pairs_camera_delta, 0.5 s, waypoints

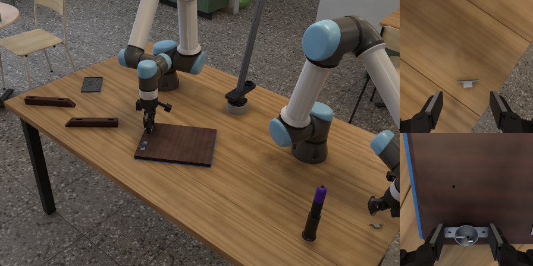R -215 -32 1854, -2 82 58, -13 57 -81, 56. L 609 261 1409, 0 55 83, 100 8 -5, 63. Camera 1866, 4 -81 -59

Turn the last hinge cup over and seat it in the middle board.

R: position x=+0 y=+0 z=+0 grip=+14 | L: position x=+0 y=+0 z=+0
